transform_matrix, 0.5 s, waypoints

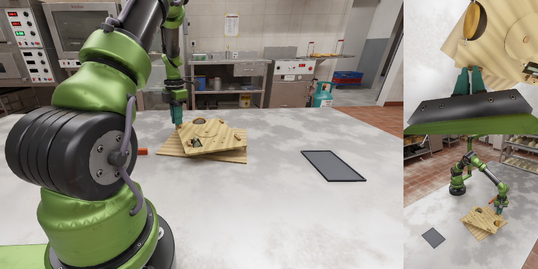R 498 -46 59, 1 0 -100, -79 -61 -1, 11. Camera -174 -122 314, 90 -2 -43, -3 -100 -1
matrix: 0.614 -0.789 0.007 0.498 -0.789 -0.614 0.000 -0.046 0.004 -0.006 -1.000 0.059; gripper: 0.011

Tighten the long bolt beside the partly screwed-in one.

matrix: 0.614 -0.789 0.006 0.498 -0.789 -0.614 0.000 -0.047 0.004 -0.005 -1.000 0.059; gripper: 0.004
